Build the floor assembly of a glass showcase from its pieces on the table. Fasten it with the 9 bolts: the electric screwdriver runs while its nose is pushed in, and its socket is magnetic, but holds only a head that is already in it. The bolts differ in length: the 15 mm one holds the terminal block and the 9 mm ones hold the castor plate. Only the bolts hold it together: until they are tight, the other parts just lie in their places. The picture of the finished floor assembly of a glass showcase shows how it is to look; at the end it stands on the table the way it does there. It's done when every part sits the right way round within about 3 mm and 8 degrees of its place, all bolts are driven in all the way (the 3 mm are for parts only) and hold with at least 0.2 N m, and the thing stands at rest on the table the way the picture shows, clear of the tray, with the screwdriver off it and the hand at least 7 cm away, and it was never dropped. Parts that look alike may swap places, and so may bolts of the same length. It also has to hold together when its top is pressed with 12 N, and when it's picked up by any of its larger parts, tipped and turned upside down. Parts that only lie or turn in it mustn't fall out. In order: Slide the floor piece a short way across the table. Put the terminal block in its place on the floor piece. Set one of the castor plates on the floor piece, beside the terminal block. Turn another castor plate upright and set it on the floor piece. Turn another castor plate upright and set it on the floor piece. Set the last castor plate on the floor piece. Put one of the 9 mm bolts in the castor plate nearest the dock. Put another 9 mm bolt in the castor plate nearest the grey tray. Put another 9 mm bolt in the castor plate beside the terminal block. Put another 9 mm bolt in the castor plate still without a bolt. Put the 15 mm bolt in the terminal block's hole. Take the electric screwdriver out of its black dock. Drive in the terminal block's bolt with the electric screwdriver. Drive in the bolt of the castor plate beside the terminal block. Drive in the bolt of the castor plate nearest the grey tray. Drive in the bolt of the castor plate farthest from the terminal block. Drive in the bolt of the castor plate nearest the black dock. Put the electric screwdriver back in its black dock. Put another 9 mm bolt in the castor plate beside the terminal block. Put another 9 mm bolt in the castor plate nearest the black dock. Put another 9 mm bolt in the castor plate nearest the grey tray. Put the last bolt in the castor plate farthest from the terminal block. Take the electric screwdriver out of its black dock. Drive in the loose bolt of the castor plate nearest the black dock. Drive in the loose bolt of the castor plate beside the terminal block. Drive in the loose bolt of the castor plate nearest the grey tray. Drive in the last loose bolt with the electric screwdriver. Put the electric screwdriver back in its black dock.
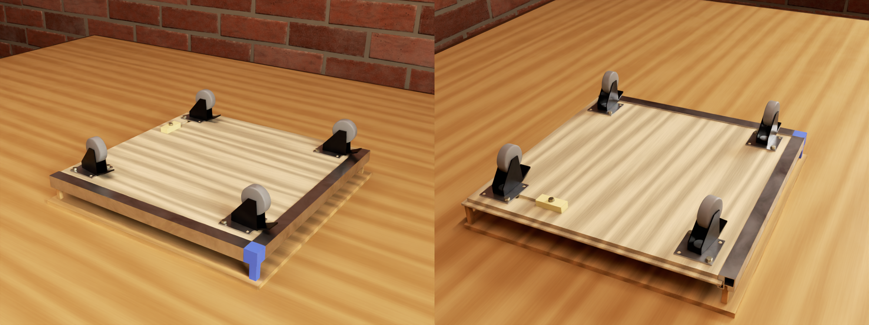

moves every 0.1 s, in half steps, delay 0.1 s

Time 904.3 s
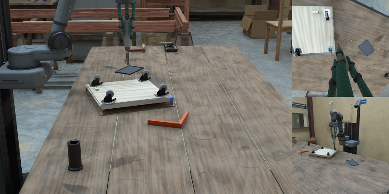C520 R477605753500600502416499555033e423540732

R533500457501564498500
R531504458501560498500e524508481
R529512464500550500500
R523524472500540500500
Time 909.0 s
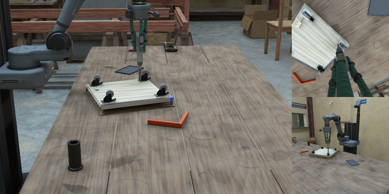C520 R491620740500600503476497597033e433544728

hold
hold
R497498500
R494500501
R493500502
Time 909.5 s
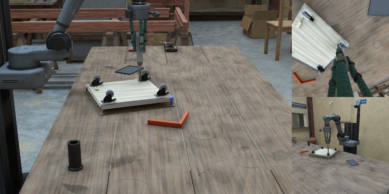C520 R491620740501600503476498597033e432544728

hold
R497500500
hold
R498500499
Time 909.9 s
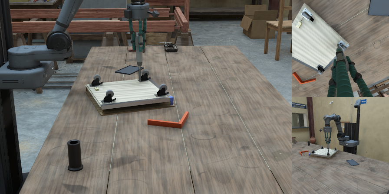C520 R491620741502600502476498597033e431543728

R501500498
R506500499
R506500499
R506498499
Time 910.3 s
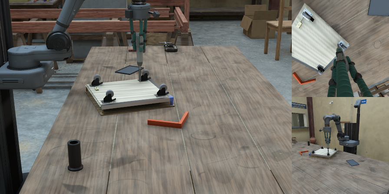C520 R491620740500600503476497597033e432544728

R506498499
R502500501
R496498502
hold
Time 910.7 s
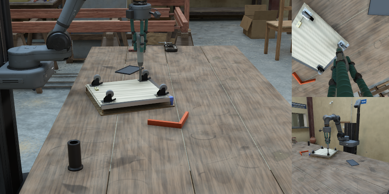C520 R492620740500600503476498597033e433544728

hold
R500500500502500501500
hold
hold
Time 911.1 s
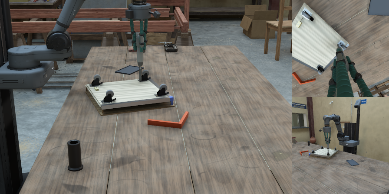C520 R492620740500600503476498597033e433544728

R499500502
R499504502
R499508502
R499510502
hold
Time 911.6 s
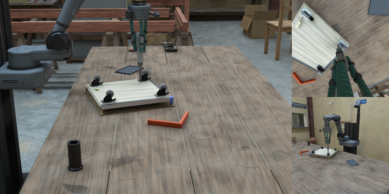C520 R492621740501600502476498597033e433544728

hold
hold
R500508500
hold
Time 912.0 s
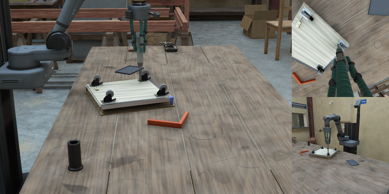C520 R492621740501600502476498597033e433544728

hold
R499508502
hold
hold
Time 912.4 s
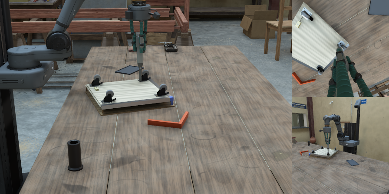C520 R492621740501600503476498597033e433544728

R500508500
hold
hold
R499508502
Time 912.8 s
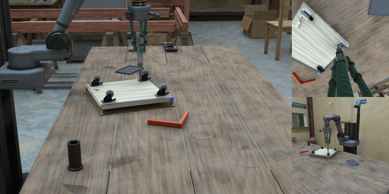C520 R492621740501600503476498597033e433544728

hold
hold
R500508500
hold
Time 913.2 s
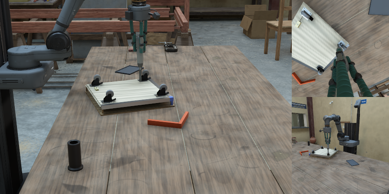C520 R492622740501600502476498597033e433544728

R500508500
hold
hold
R499510502
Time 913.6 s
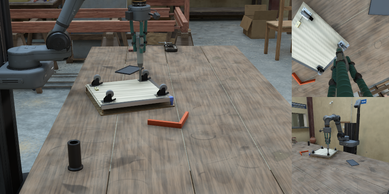C520 R492622740501600503476498597033e433544728

hold
hold
hold
hold
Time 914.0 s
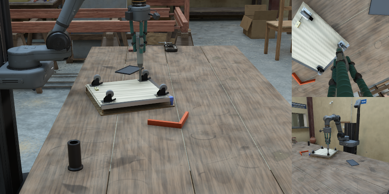C520 R492622740501600502476498597033e433544729

hold
R500508500
hold
hold
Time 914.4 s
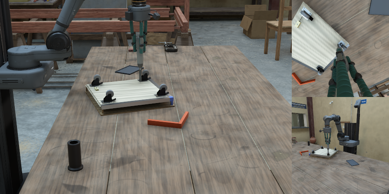C520 R492622740501600502476498597033e433544729

hold
R500510500
hold
R500508500
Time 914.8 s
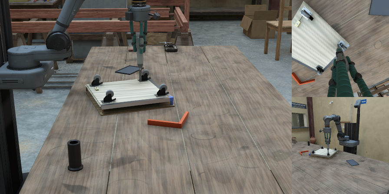C520 R492622740501600502475498597033e433544728

hold
hold
hold
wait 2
Re497504536
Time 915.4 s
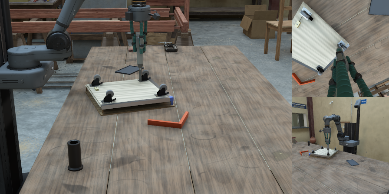C520 R492622740501600503476498597033e433544728

hold
hold
hold
R500508500
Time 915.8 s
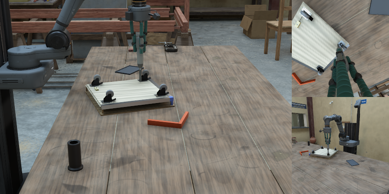C520 R492622741501600502476498597033e432544733

hold
hold
hold
hold
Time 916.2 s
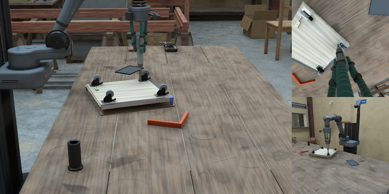C520 R492622740501600502476498597033e432544733

hold
hold
hold
hold
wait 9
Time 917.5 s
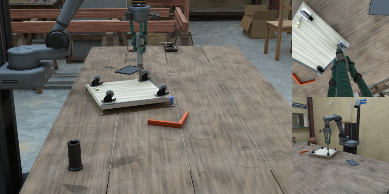C520 R492622740501600503476498597033e432544733

hold
hold
hold
hold
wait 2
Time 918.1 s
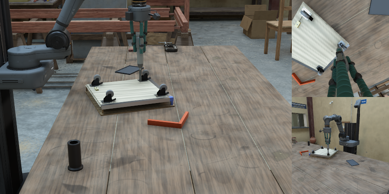C520 R492622740501600503476498597033e432544733

hold
hold
hold
hold
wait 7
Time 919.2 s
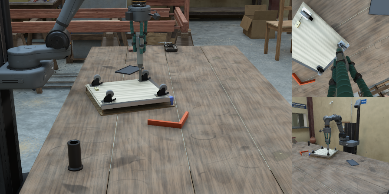C520 R492622740501600503476498597033e432544733

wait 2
R499506502
R499502502
R499492502
R500480500
R499464502
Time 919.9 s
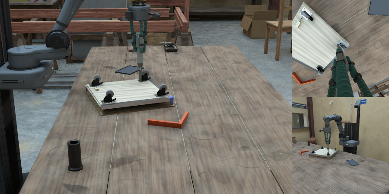C520 R492621740501600502476498597033e432544733

R497448500
R498448499
R500456500
R500468500
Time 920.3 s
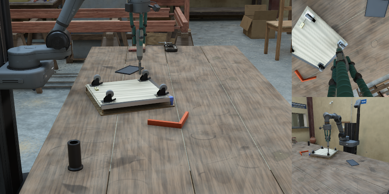C520 R491612741500600503476497597033e432544732

R500476500
hold
R500496500
hold
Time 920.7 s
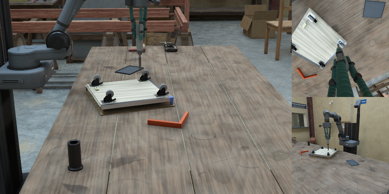C520 R492607741500600503475497597033e433545732

R500498500
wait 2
R500494500
R500484500e498484499
R500472500e497468500
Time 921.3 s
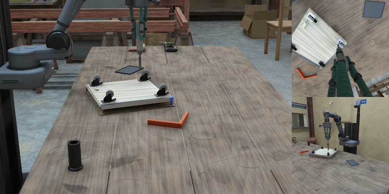C520 R492606741500600503476497597033e434545732

R498460499e497458500
R497452500e498452499
R500444500e500444500
R500436500e500434500
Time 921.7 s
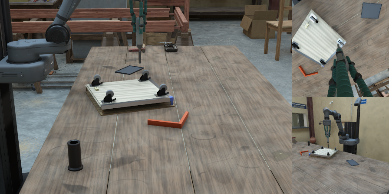C520 R491598741500600503475497597033e433536732

R500432500e499424502
R500430500e499414502
R502430501e500404503
R503434500e499398504
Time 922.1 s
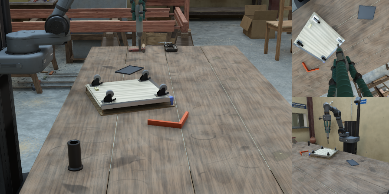C520 R491583741502600503475497597033e433526731

R503442500e499392504
R503448500e499392504
R503458500e498398506
R503468500e498408506
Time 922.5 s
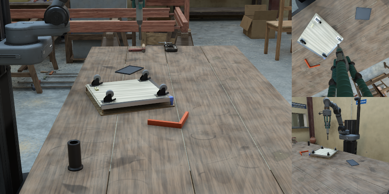C520 R491571741503600503475497597033e433516731

R502480501e498424506
Re499442504
Re497462503
hold
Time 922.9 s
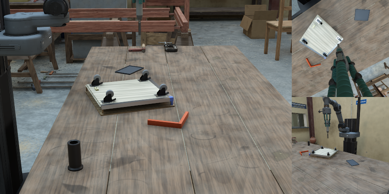C520 R491566741501600503475497597033e434506732

hold
hold
R501496498
R502502491
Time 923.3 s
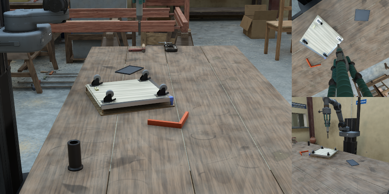C520 R492566741500600503475497597033e433504732

R503508484500502500500
R507518469500504500500
R510526456500506500500
R514536442500508500500
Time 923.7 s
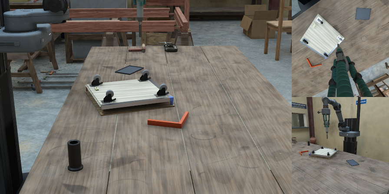C520 R493569737500600503477497597033e434504730

R518544430500510500500
R521550424500510500500
R522552422498510499500
R523552421498512499500
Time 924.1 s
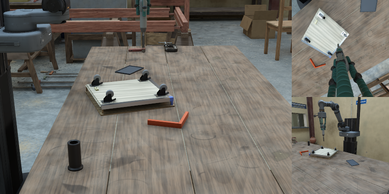C520 R497579723500600503484497599033e437506724

R520552421500512500500
R523552421500510500500
R525552422498510499500
R525550425498510499500
